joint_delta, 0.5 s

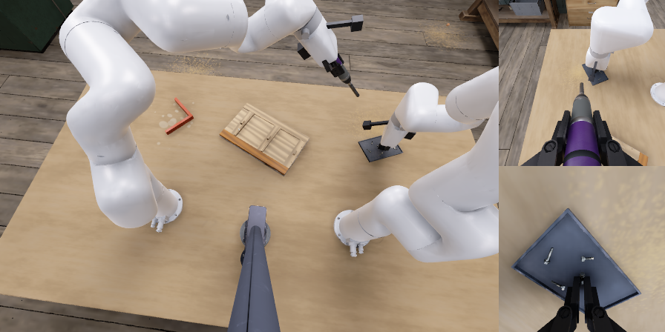R joints 128 -5 -150 150 -25 27 -71, 396 -469 30, -5 -13 -99, 95 -31 0, 6. L joints 59 15 -17 99 53 46 -78, 470 -182 314, 0 -71 -71, -100 0 0, 29. Camera -100 7 785, 41 5 -91, 12 -99 0

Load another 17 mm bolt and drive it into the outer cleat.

R504496505498493500516494 L500499500500501500499471
